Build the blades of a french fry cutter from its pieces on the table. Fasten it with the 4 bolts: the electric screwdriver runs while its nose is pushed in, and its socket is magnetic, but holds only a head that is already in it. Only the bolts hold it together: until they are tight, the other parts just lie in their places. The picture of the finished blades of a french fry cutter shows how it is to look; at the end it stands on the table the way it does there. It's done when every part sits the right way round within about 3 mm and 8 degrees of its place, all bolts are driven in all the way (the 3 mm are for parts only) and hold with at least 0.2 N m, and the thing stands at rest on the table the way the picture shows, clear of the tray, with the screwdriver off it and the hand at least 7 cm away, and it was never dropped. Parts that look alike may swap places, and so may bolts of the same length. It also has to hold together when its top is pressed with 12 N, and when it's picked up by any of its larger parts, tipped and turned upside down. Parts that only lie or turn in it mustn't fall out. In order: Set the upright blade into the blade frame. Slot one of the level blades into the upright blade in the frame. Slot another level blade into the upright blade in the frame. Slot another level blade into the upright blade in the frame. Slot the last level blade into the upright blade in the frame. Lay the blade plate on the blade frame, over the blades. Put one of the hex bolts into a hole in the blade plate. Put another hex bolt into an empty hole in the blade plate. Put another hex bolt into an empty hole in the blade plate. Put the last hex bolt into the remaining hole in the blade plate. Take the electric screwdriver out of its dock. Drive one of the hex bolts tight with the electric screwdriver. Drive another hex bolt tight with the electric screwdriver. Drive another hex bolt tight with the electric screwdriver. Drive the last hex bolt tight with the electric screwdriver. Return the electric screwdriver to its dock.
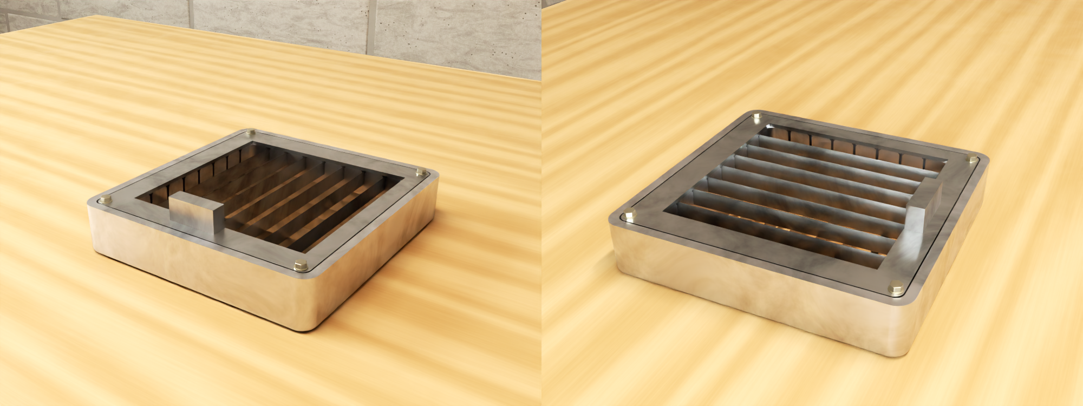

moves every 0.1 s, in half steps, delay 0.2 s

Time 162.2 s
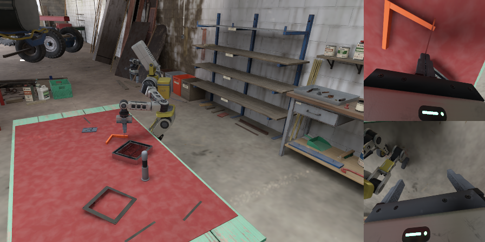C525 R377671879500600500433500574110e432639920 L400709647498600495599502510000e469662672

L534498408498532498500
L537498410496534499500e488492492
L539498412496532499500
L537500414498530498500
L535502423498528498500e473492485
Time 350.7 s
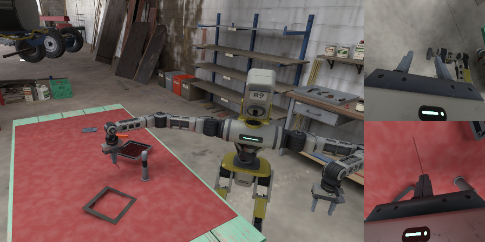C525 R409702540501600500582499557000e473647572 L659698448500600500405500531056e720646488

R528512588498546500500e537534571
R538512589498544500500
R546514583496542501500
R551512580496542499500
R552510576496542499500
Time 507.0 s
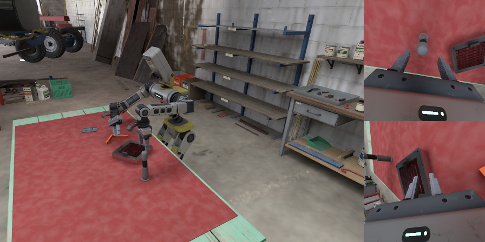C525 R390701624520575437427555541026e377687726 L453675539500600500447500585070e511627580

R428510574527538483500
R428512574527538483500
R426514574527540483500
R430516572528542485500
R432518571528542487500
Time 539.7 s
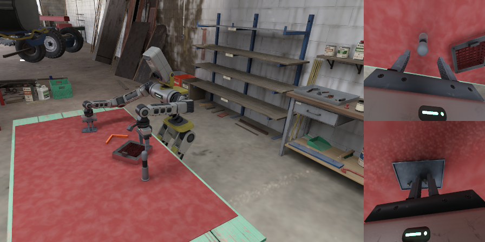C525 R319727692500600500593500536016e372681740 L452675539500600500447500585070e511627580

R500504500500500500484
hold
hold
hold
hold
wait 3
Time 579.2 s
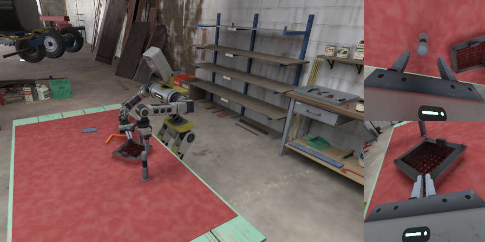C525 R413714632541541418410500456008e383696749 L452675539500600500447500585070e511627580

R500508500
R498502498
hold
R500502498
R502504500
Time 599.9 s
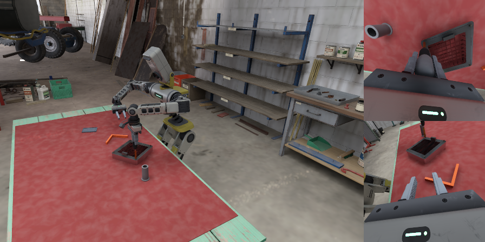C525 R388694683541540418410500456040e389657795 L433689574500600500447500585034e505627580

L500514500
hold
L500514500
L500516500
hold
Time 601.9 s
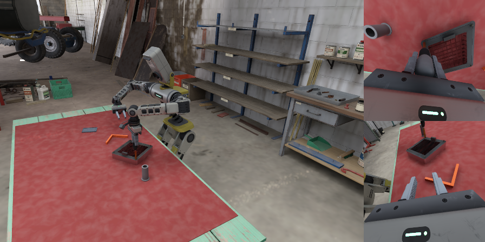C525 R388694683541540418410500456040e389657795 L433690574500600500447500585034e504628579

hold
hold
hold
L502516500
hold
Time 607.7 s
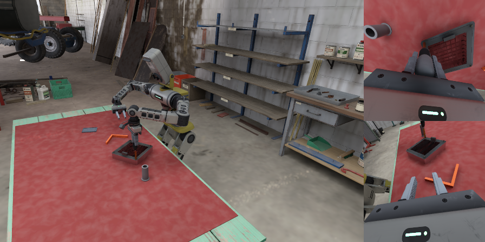C525 R388694683541540418410500456040e389658795 L433689574500600500447500585034e504646577

L489466530
L481482552
L473492574
L469498589
L470500593
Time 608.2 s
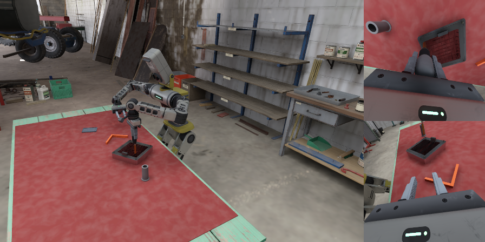C525 R388694683541540418410500456040e389658795 L431681581500600500447500585034e501642578

L470500593
L468498593
L466496594e440486517
L468494591
L470496591
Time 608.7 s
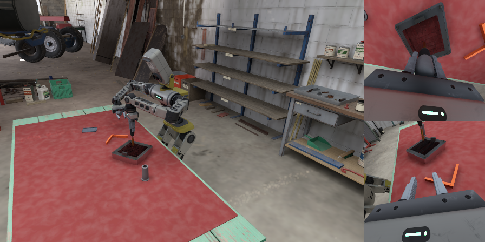C525 R388694683541540418410500456040e389658795 L422680606500600500447500585034e488641580

L471496587
L475500576
L480506557
L486514535
L493522516
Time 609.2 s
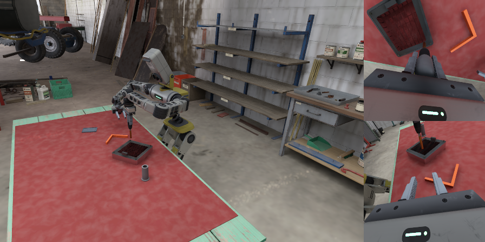C525 R388694683541540418410500456040e389658795 L414680629500600500447501585034e471638587

L499522504
L500512500
L500502500
hold
hold
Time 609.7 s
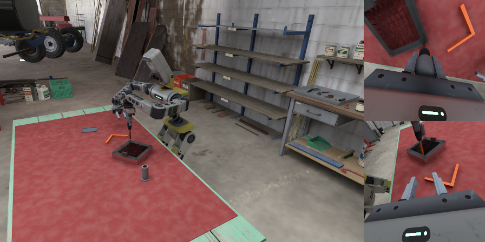C525 R388694683541540418410500456040e389658795 L412684634500600500447500585034e467640588

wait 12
L500500500
L498510500
L498522498
L498522498
L500516500
L500516500
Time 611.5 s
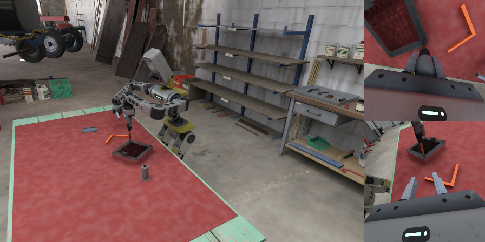C525 R388694683541540418410500456040e389658795 L412687634500600500447500585034e467641588

hold
hold
L500510500
hold
L500512500
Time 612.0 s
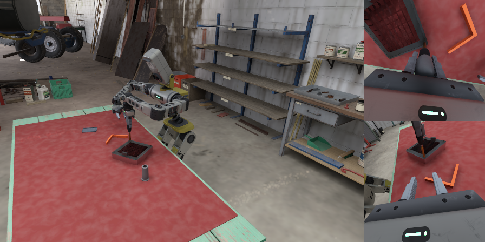C525 R388694683541540418410500456040e389658795 L412689634500600500447500585034e467642588

hold
L502512500
hold
L500512500
L500514500
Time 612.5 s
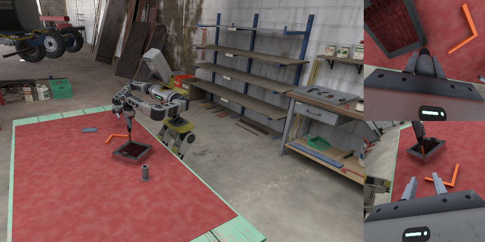C525 R388694683541540418410500456040e389658795 L412689634500600500447500585034e467643588

hold
hold
hold
L500514498
hold
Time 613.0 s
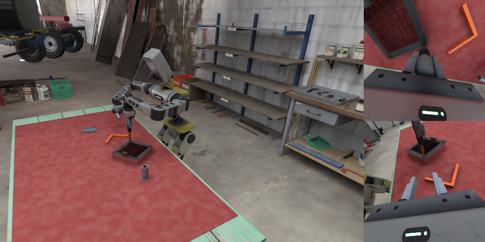C525 R388694683541540418410500456040e389658795 L412689634500600500447500585034e467643588

hold
L500514500
hold
hold
hold
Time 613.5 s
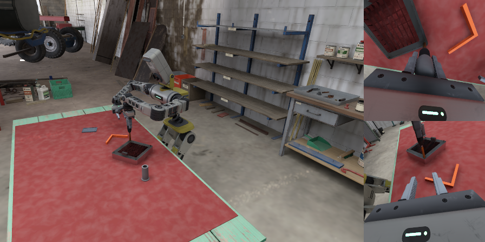C525 R388694683541540418410500456040e389658795 L412690634500600500447500585034e467643588

L502514500
hold
L500514500
hold
L500514500
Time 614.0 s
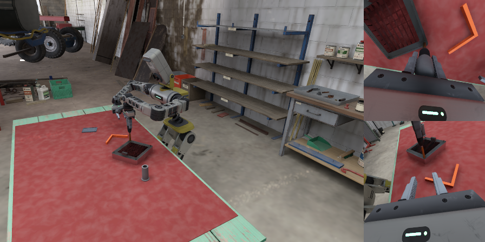C525 R388694683541540418410500456040e389658795 L412690634500600500447500585034e467643588

hold
hold
hold
hold
hold
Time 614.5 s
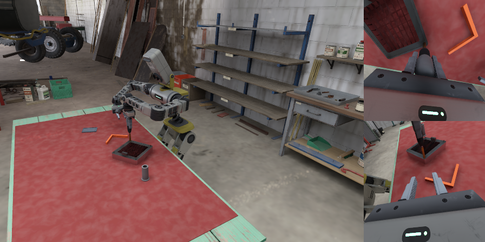C525 R388694683541540418410500456040e389658795 L412690634500600500446500584034e467643588

hold
hold
hold
hold
hold
L500514500
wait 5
Le496550501
hold
hold
hold
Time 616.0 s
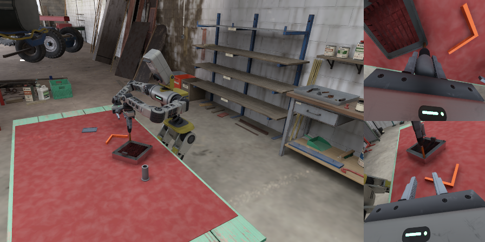C525 R388695683541540418410500456040e389659795 L412690634500600499447500585034e466646588

hold
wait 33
L500510500
L500496500
L500478500e502474500
L504462499e506458501
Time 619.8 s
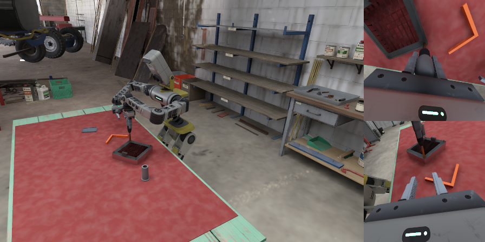C525 R388694683541540418410500456040e389659795 L412690634500600500447500585034e466648589

L509448496
L526460487e526470489
L545474478e549466479
L568488469
L581496465
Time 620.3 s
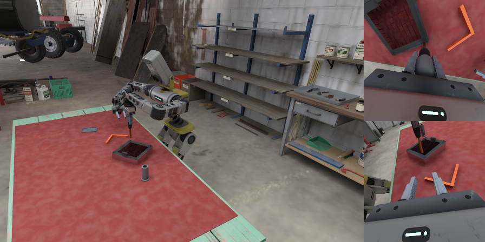C525 R388694683541540418410500456040e389659795 L414681633500600500447500585034e469640588

L589498462
L591500461
L589498462e600506480
L581498465
L564504472
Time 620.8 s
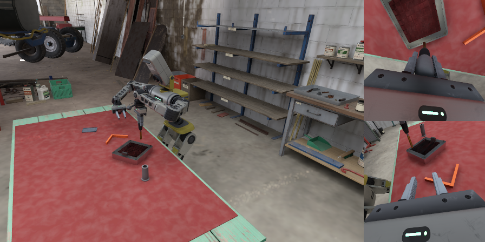C525 R388694683541540418410500455040e389659795 L436680623500600500447500585034e492640579

L545512480
L522522488
L506526497
L500516500
L500504500
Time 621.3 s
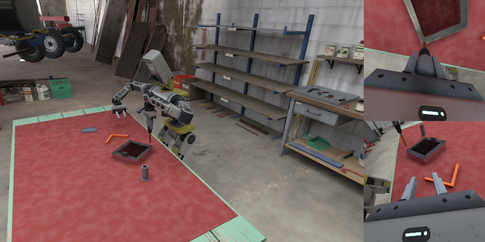C525 R388694683541540418410500456040e389659795 L451682616500600500447500585034e510643578

hold
L500500500502500500500
hold
L500498500
hold
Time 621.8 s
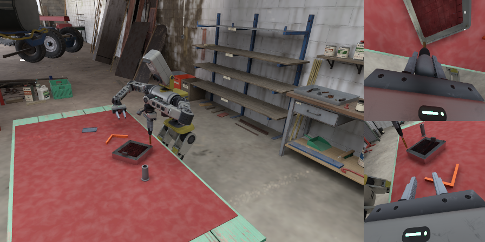C525 R388694683541540418410500456040e389659795 L451685616500600500447500585034e510644578

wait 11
L500506502
L502518502
L504522499
L502516500
L500514502
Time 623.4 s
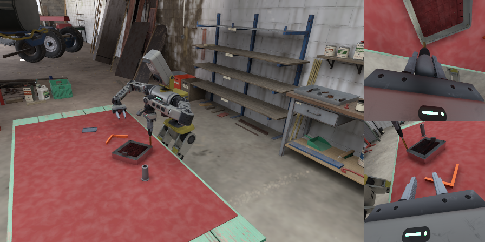C525 R388694683541540418410500456040e389659795 L451687617501600501447500585034e511645578

hold
L500510500
hold
hold
L502508502
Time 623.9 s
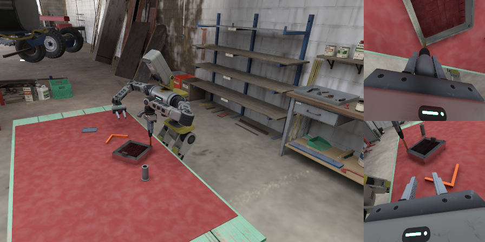C525 R388694683541540418410500456040e389659795 L451689617500600500447500585034e511646577

L502510502
hold
L500510500
hold
L500510500
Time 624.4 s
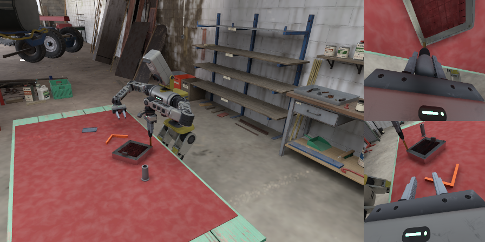C525 R388694683541540418410500456040e389659795 L452689617500600500447500585034e511646577

hold
L502512502
hold
hold
hold
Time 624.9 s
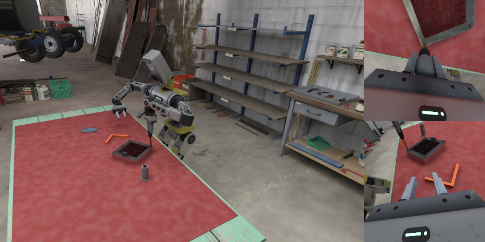C525 R388694683541540418410500456040e389659795 L451689617500600500447500585034e511646577

L500512500
hold
hold
hold
hold
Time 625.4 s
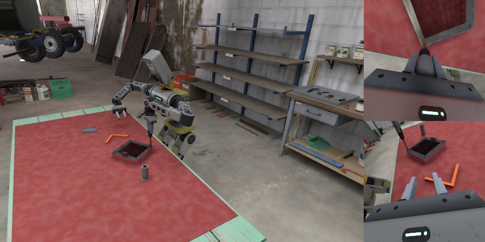C525 R388694683541540418410500456040e389659795 L451690617500600500447500585034e511646577

hold
L502512502
hold
hold
L500512500
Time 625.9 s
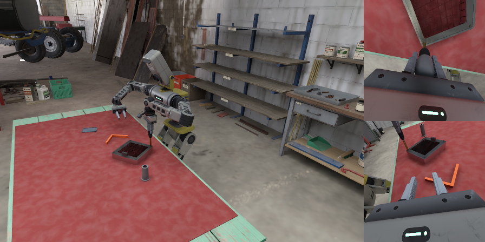C525 R388694683541540418410500456040e389659795 L451690617500600500447500585034e511646577

hold
hold
hold
hold
hold
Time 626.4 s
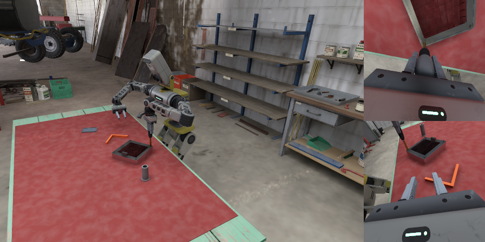C525 R388694683541540418410500456040e389659795 L451690617500600500447500585034e511646577

L502512500
hold
L500514500
hold
hold
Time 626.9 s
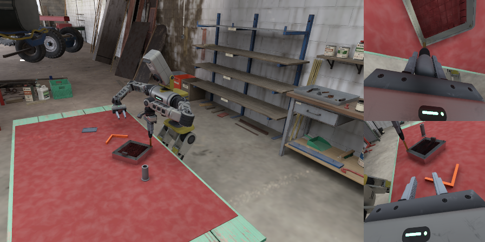C525 R388694683541540418410500456040e389659795 L452690617500600500447500585034e511646577

L502512500
hold
hold
hold
hold
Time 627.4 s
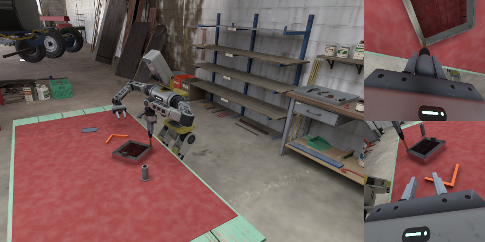C525 R388694683541540418410500456040e389659795 L452690617500600500447500585034e511646577

hold
hold
Le470612501
hold
L502512500
hold
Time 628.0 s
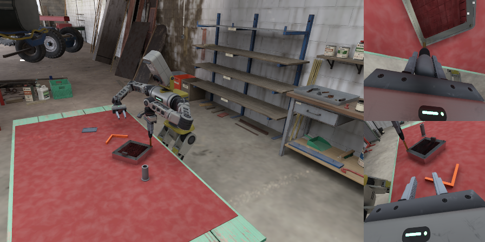C525 R388695683541540418410500456040e389659795 L451690617500600499448501585034e509652577

hold
L500512500
hold
L500510500
L500498502e502490500
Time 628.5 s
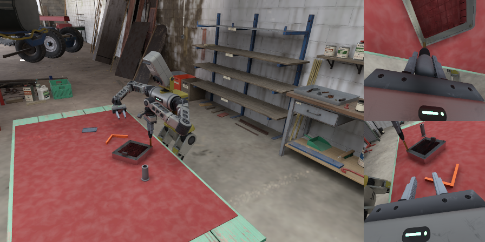C525 R388694683541540418410500456040e389659795 L452690617500600500447500585034e507660577

L500480502e502474498
L500464500e500462498
L496448499e496458499
L480454491e484458501
Re500506500 L461472485e476464502
